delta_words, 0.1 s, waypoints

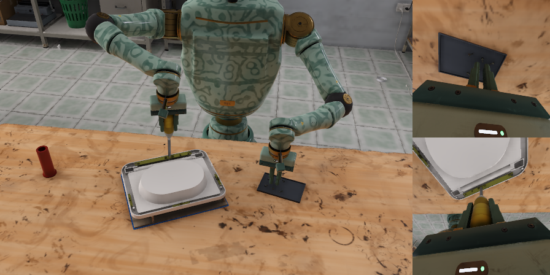R -123 739 1039, -5 99 14, -99 -3 -14, 33. L 233 903 957, 0 100 0, -95 0 33, 10. Base. Camera 937, 0 60 80, 100 0 0

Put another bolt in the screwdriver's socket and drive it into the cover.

R left 3 up 1 away 9 tipnear 3 tipright 1 close 33 L up 1 tipaway 0 open 1 B500500501
